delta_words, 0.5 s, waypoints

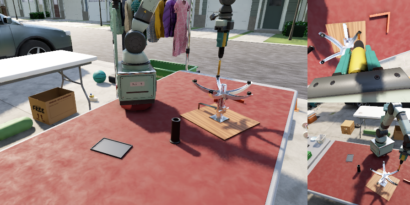R 362 176 1194, 1 100 0, 75 0 66, 34. Camera 548, 0 40 92, 100 -1 0

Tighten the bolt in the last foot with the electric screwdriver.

R up 1 close 34
